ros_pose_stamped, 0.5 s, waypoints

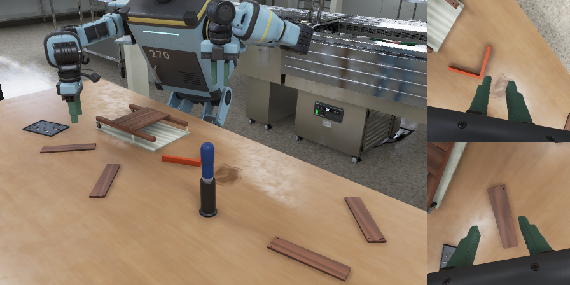R 619 -56 124, 0 0 -100, 83 55 0, 60. L 437 392 252, 0 0 -100, -25 97 0, 24. Base. Camera 1501 903 619, -80 -40 -44, -45 89 0
right_pose: {position: {x: 0.6191, y: -0.0559, z: 0.1236}, orientation: {x: -0.473, y: -0.881, z: 0.001, w: 0.001}}
right_gripper: {position: 0.0602}
left_pose: {position: {x: 0.4366, y: 0.3918, z: 0.2516}, orientation: {x: 0.125, y: -0.992, z: 0.001, w: 0.002}}
left_gripper: {position: 0.0241}
base: {forward: 0.0000, left: 0.0000, turn_left: 0.000}

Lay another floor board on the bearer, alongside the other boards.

right_pose: {position: {x: 0.6307, y: -0.0649, z: 0.0104}, orientation: {x: -0.465, y: -0.885, z: 0.001, w: 0.002}}
left_pose: {position: {x: 0.4366, y: 0.3917, z: 0.2515}, orientation: {x: 0.125, y: -0.992, z: 0.001, w: 0.002}}
base: {forward: -0.0002, left: 0.0001, turn_left: 0.000}
